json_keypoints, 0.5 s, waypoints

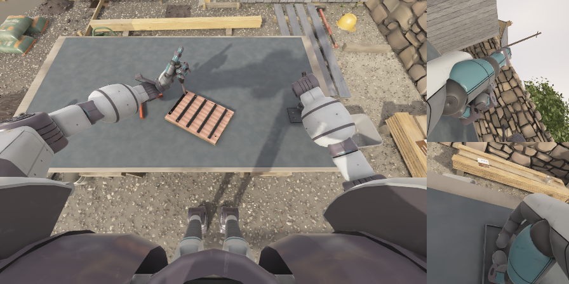R 605 -505 7, 17 -3 -98, -28 -96 -2, 0, tips 24 44 133, 27 73 135, 9 54 92. L 679 98 214, -34 -89 31, -94 33 -8, 0, tips 85 -117 98, 32 -46 83, 7 -42 72. Base. Head 0 68. Camera 128 0 727, 38 0 -93, 0 -100 0
{"right": {"points": [584.6, -502.0, 125.0, 607.9, -495.9, 7.0, 602.3, -515.1, 6.6], "thumb": [24.4, 44.0, 132.9], "index": [27.0, 72.9, 135.2], "middle": [8.9, 54.3, 92.5]}, "left": {"points": [720.2, 204.3, 177.7, 669.7, 101.0, 213.7, 688.5, 94.3, 215.3], "thumb": [85.1, -117.4, 97.8], "index": [31.6, -45.8, 82.9], "middle": [6.7, -42.1, 72.0]}, "base": [0.0, 0.0, 0.000], "head": [0.002, 1.185]}

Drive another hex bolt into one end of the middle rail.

{"right": {"points": [583.7, -501.1, 116.3, 607.0, -495.1, -1.7, 601.4, -514.2, -2.1], "index": [27.0, 72.9, 135.1], "middle": [8.9, 53.9, 92.1]}, "left": {"points": [720.3, 204.5, 177.2, 669.9, 101.3, 213.4, 688.7, 94.6, 215.0], "thumb": [83.4, -118.1, 98.2], "index": [31.4, -47.6, 78.7], "middle": [7.1, -45.7, 69.7]}, "base": [0.0, 0.2, 0.000]}
